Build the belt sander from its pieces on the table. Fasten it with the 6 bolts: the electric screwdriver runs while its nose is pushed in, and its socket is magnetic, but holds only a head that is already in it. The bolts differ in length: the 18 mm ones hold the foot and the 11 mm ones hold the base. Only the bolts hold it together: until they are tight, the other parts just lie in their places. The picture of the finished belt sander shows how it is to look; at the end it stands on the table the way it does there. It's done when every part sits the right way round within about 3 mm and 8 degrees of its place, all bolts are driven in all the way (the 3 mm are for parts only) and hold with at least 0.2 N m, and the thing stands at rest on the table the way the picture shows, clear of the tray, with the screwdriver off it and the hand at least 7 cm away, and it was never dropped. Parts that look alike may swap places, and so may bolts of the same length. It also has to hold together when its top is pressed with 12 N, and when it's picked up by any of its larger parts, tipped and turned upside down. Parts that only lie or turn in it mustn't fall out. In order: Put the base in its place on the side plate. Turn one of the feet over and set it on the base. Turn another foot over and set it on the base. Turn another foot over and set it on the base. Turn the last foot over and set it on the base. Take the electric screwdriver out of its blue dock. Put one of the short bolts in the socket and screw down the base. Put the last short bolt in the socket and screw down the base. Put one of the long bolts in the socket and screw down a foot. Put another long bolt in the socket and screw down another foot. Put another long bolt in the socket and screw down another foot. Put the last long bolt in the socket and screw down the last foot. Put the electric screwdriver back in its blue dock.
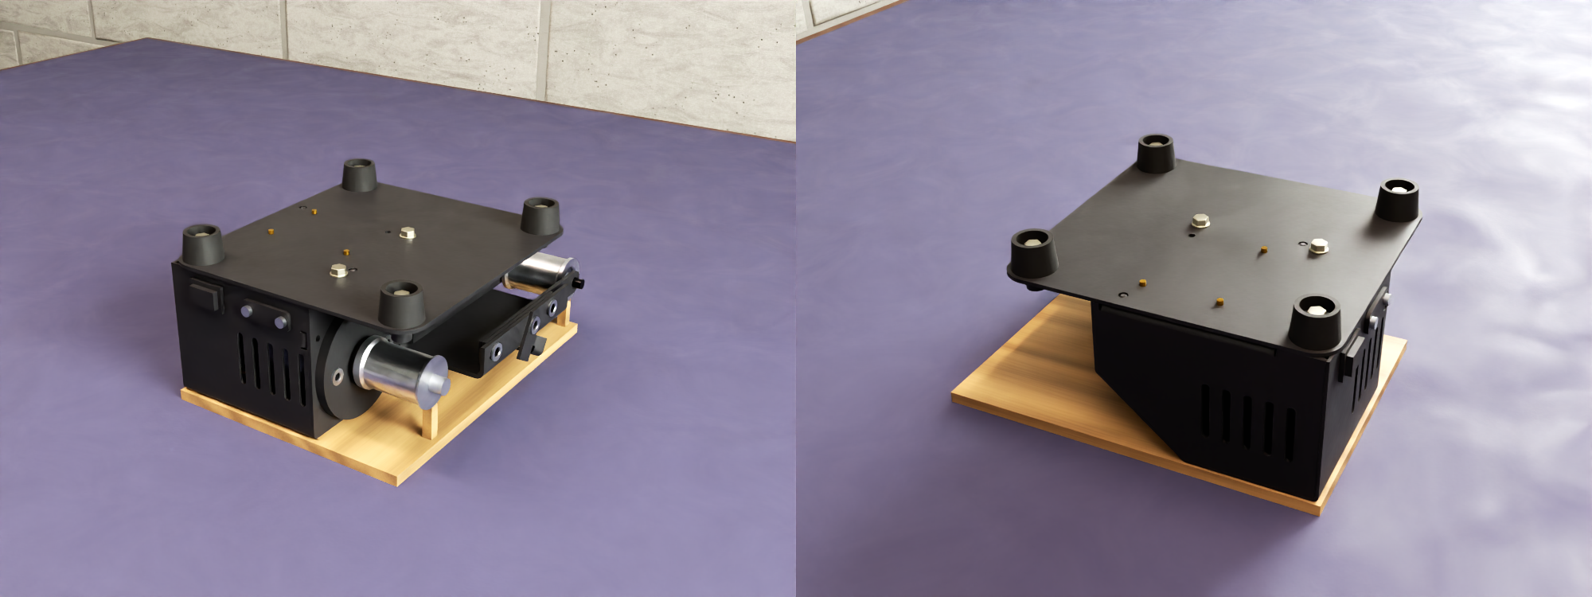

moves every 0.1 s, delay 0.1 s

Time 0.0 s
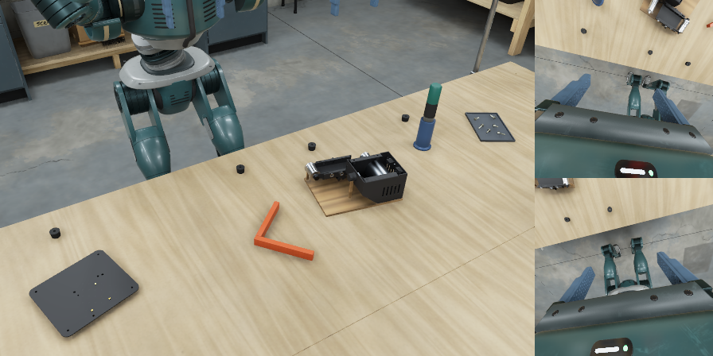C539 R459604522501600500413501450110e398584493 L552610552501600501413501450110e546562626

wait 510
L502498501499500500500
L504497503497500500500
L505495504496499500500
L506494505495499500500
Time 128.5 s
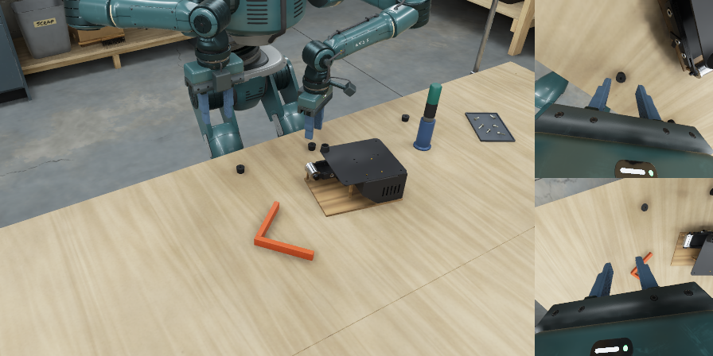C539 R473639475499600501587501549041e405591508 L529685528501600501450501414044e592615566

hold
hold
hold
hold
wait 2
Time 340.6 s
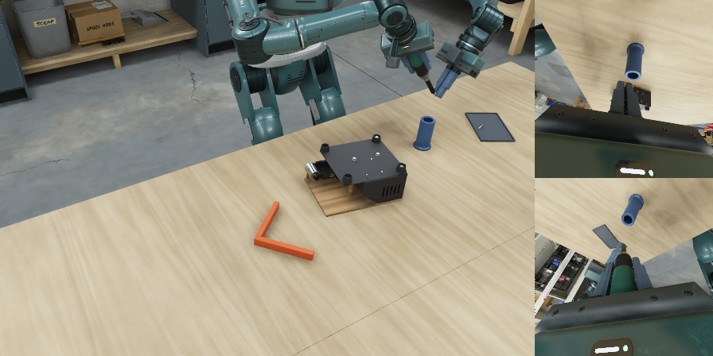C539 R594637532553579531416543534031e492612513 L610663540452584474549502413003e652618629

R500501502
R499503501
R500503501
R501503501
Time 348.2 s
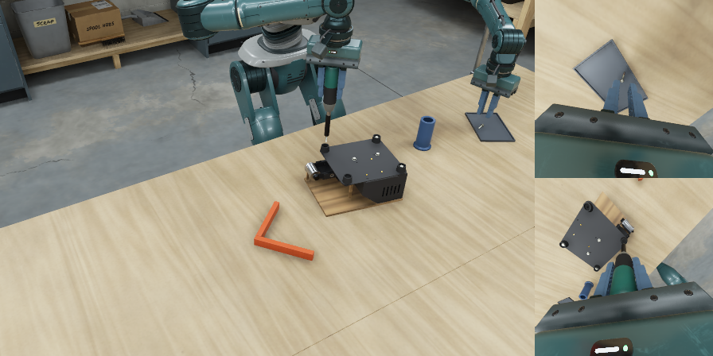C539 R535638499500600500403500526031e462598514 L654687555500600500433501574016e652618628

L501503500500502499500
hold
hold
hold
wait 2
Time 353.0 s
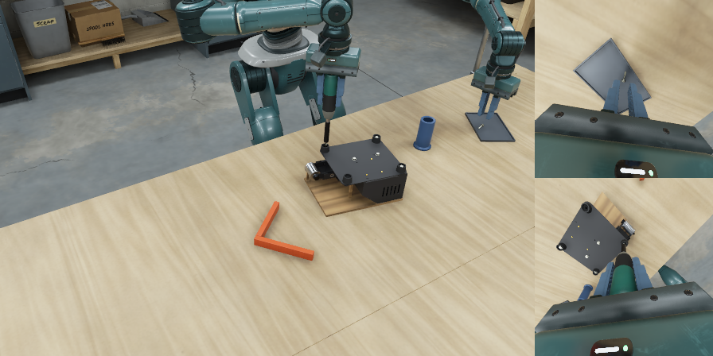C539 R535643499501600499403501526031e462601514 L654688555501600499434501575016e652618628

hold
R499506500
R500504499
R500501499
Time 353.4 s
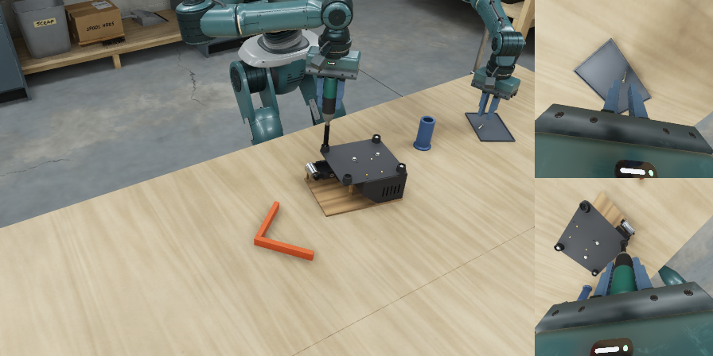C539 R535645499500600499403501526031e461601514 L654688555501600500434501575016e652619628

R500503499
R501505499
R501506499
R501506500
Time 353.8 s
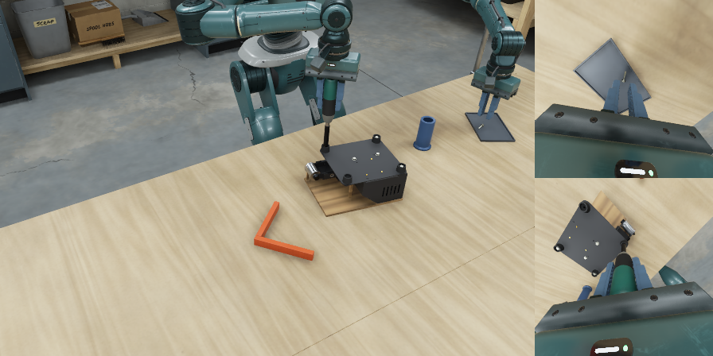C539 R535645499500600499403500526031e462602514 L654688555501600499434501575016e652618628

hold
R501505501
R500505501
R500506501
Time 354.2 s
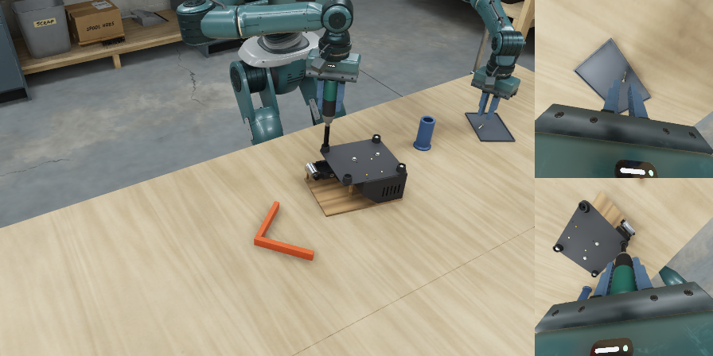C539 R535646499500600499404500526031e462602514 L654688555501600499434501575016e652618628

R499506500
hold
R500506499
hold
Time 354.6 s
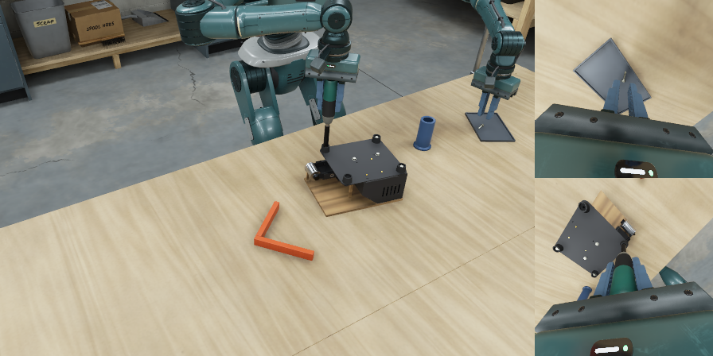C539 R535646499501600499403501526031e461602514 L654688555501600499434501575016e652618628

hold
R500506500
R500507500
hold
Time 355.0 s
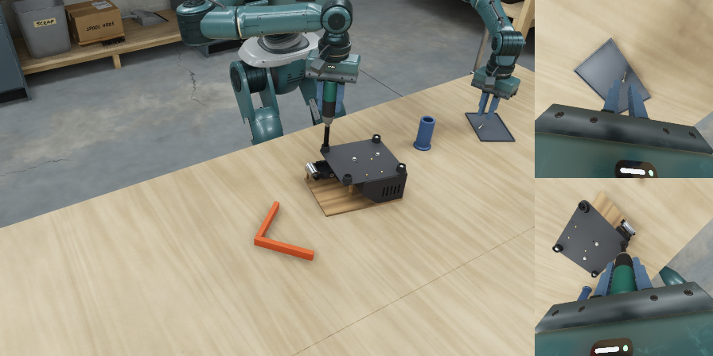C539 R535646499500600499403501526031e461602514 L654688555501600499434501575016e652618628

hold
hold
hold
hold
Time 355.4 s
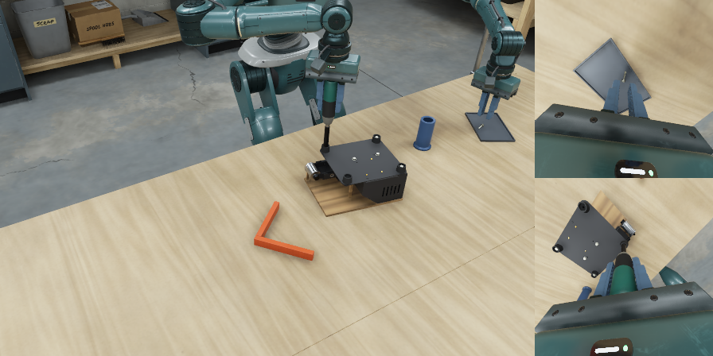C539 R535646499500600499403501526031e461602514 L654688555501600499434501575016e652618628

hold
hold
hold
R500506500
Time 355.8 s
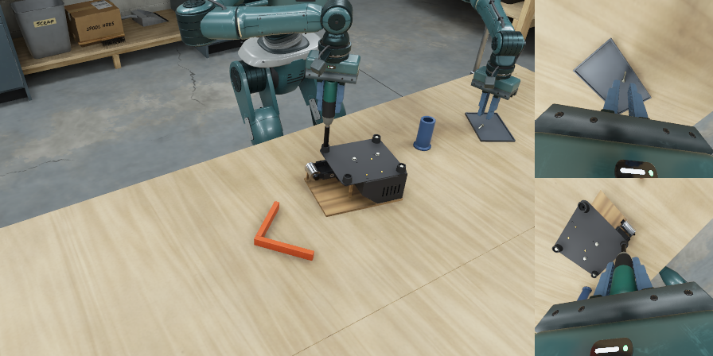C539 R535647499500600499403501526031e461602514 L654688555501600499434501575016e652618628

R500507500
hold
hold
hold
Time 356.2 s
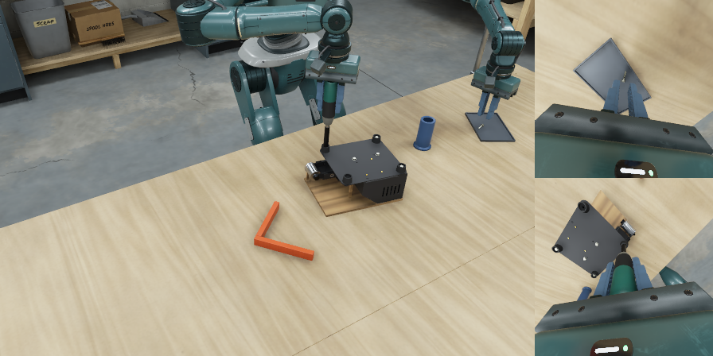C539 R535647499500600499403501526031e461602514 L654688555501600499434501575016e652618628

hold
hold
hold
hold
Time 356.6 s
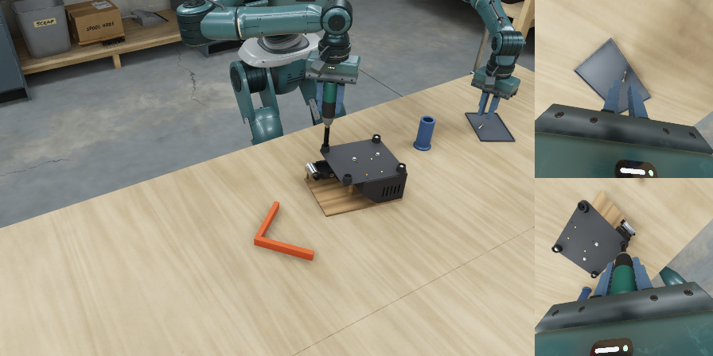C539 R535647499500600499403501526031e461602514 L654688555501600499434501575016e652618628

R500506500
R500507500
hold
hold
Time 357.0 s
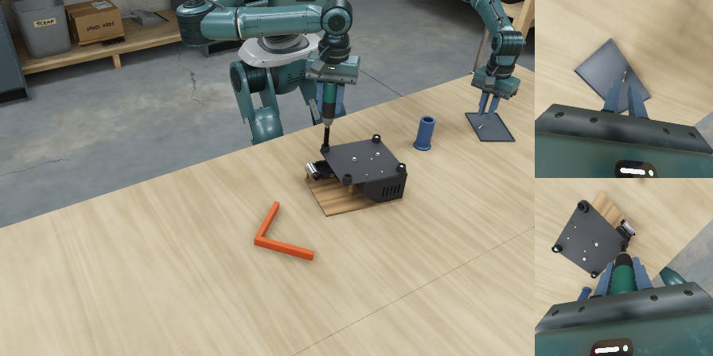C539 R535647499500600499403501526031e461602514 L654688555501600499434501575016e652618628

hold
hold
hold
hold
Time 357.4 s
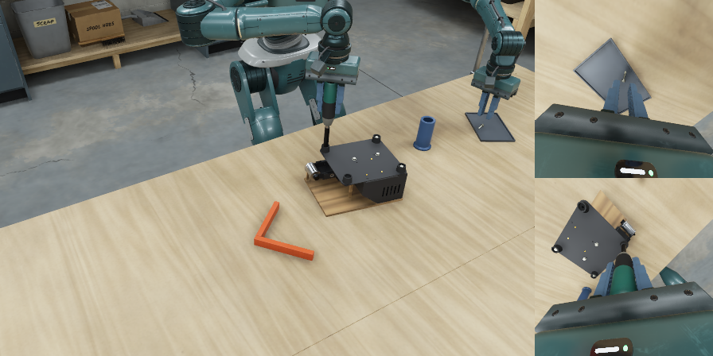C539 R535647499500600499403501526031e461603514 L654688555501600499434501575016e652618628

hold
R500507500
hold
hold
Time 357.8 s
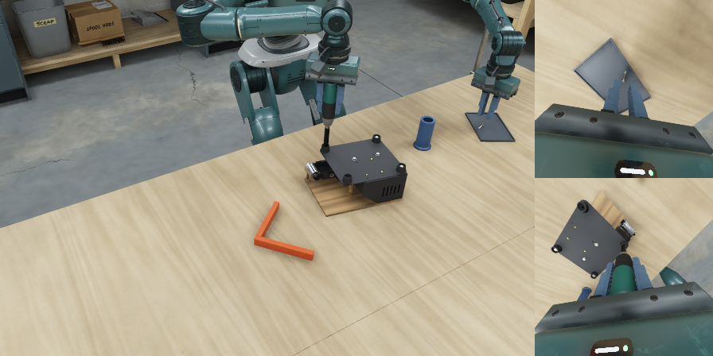C539 R535647499500600499403501526031e461603514 L654688555501600499434501575016e652618628

hold
hold
hold
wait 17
R500505500 L500502499
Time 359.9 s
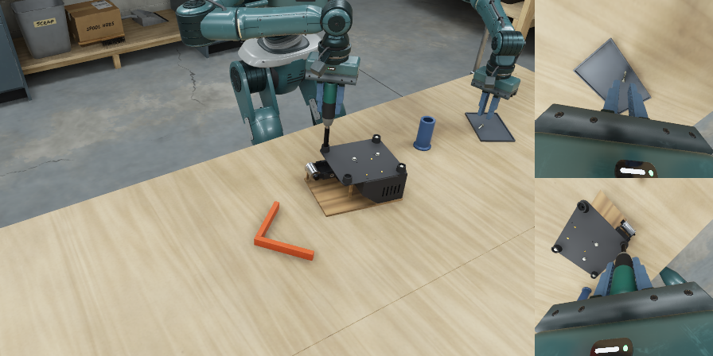C539 R535647499500600499403501526031e461603514 L654688555501600499434501575016e652618628

R500503500 L501504500
R500499500 L501506500500500500503
R500493500 L500509501
R500486500 L500512500500500500497
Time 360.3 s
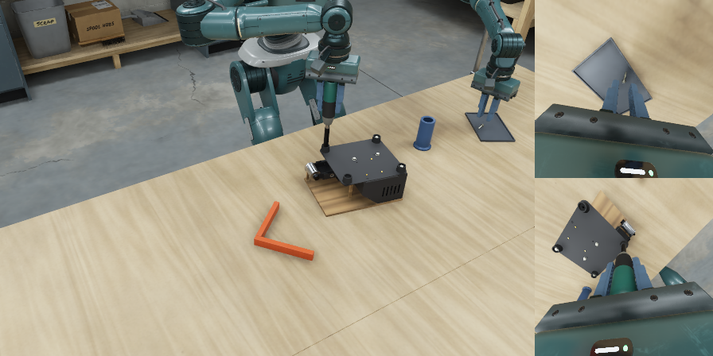C539 R535646499500600499403500526031e461602514 L655690555501600499434501575019e652620628

R500477500 L500513500
R500474501 L500512500
R500475501 L500511500
R500478500 L501508499
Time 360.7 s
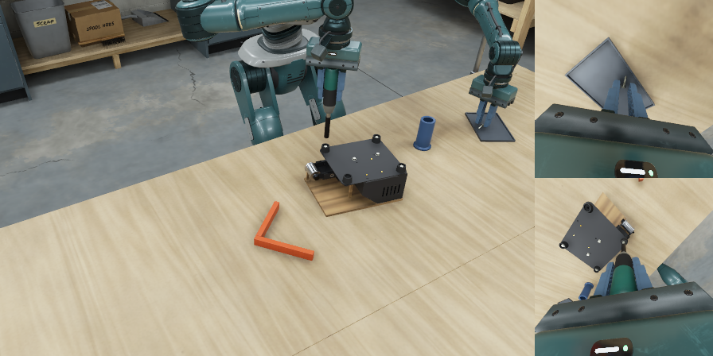C539 R535636499500600499404501526031e462598514 L655695555501600500434501575016e651622627

R500483500 L501504500
R500490500501500500500 L500502500
R500495500
R500498500500500500500 L500501500
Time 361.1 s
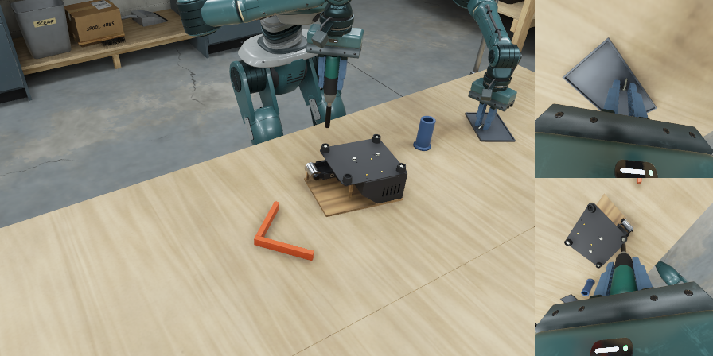C539 R535632499500600500404500526031e463596513 L655697555501600499434501575016e651622627

hold
L500500500500500500485
R500500500
hold
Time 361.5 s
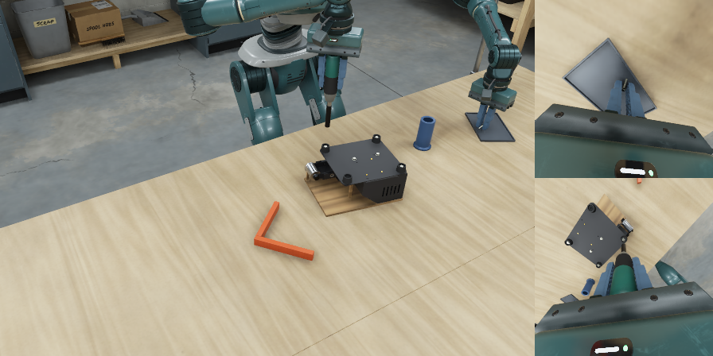C539 R535631499500600500403501526031e463596513 L655697555501600499434501575008e651622627

hold
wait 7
L501500500
L502500500
L504500500
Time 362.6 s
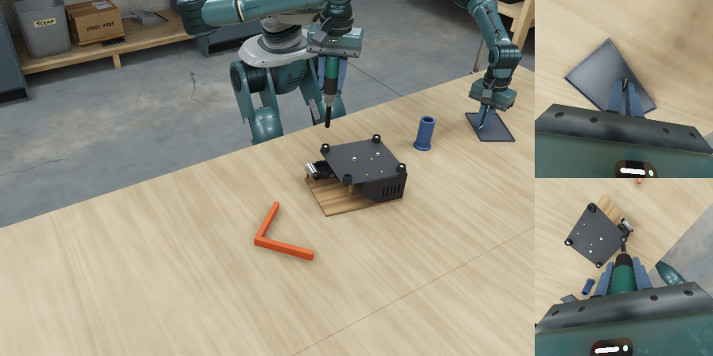C539 R535632499500600500403501526031e463596513 L655697555501600499434501575008e651622627

L505500500
L505500501
L505500501
hold
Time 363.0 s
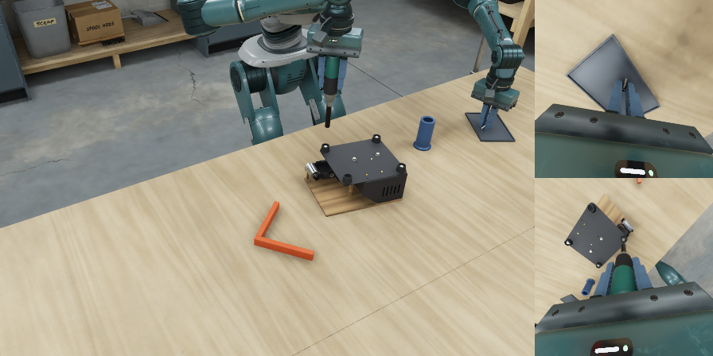C539 R535632499500600500403501526031e463596513 L657697555501600499434501575008e651622627

L501500500500500500514
L500500500500500500507
hold
hold
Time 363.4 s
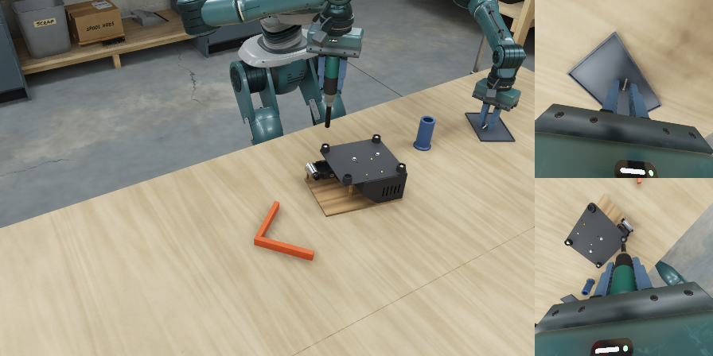C539 R535632499500600500403501526031e463596513 L658697555501600499434501575015e651622627

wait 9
L500498500
L500495500
L499491499
L498488497
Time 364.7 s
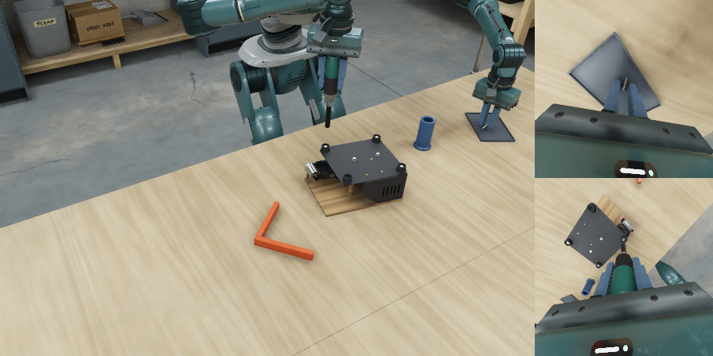C539 R535632499500600500403500526031e463596513 L658695555501600500434501575015e651622627

L497487496
L496487496
L496490496
L497493497
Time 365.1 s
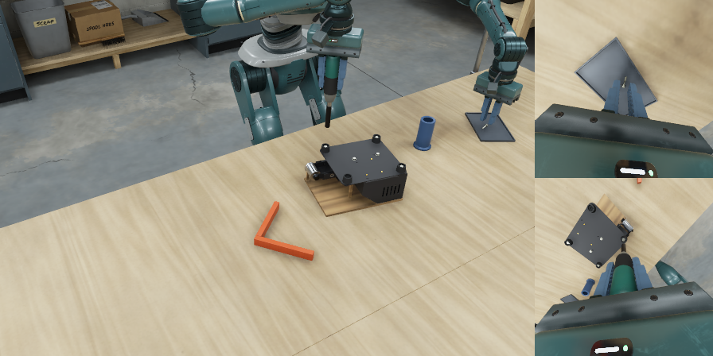C539 R535632499500600500403500526031e463596513 L656690554501600499434501575015e651620626

hold
hold
hold
L500500500
hold
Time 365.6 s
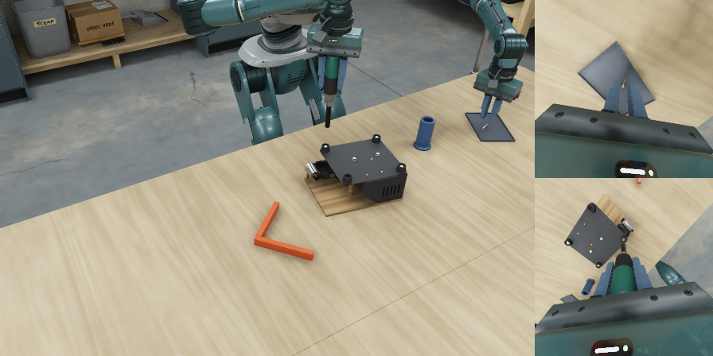C539 R535632499500600500403501526031e463596513 L656689553501600499434501575015e651620626

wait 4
L500501500
L500503500
L499506501500501500503
L499509501500502500500
L499510501499502500495
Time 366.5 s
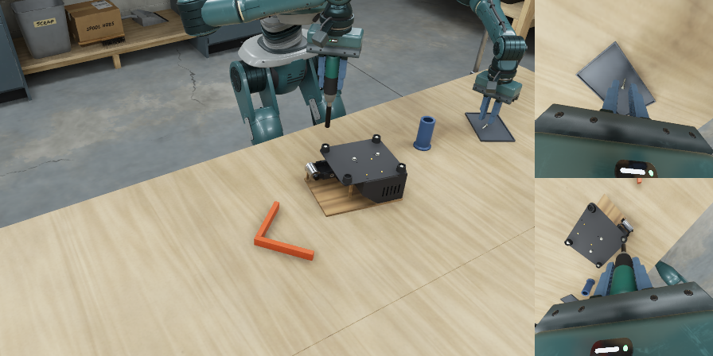C539 R535632499500600500403501526031e463596513 L655691553501600499435501576018e651621626

L500511501
L500511501500501500500
L500509500
L499506500
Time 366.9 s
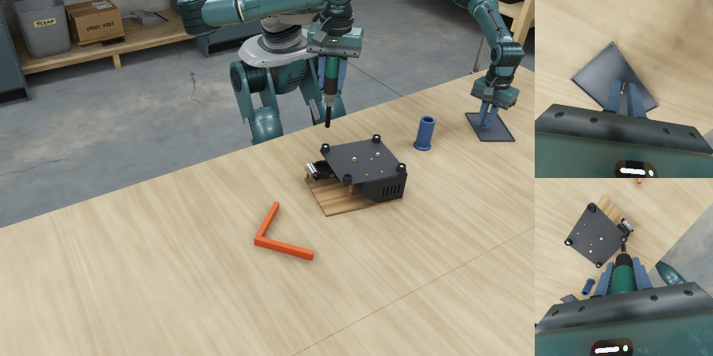C539 R535632499500600500403501526031e463596513 L655695553501600499437501577013e650622626

L499504500
hold
L500501500
L500500500500500500487
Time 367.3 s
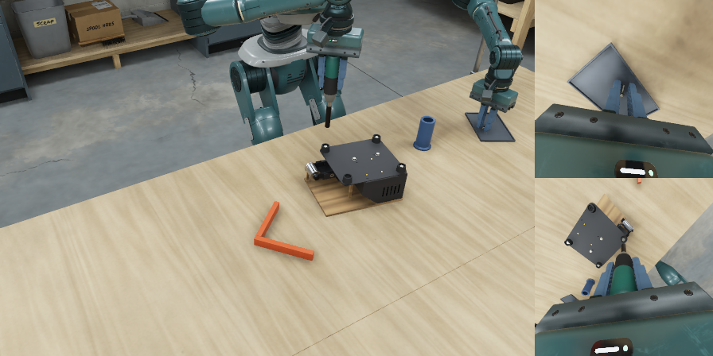C539 R535632499500600500403501526031e463596513 L655697553501600499437501577013e650623626

L500500500
hold
hold
hold
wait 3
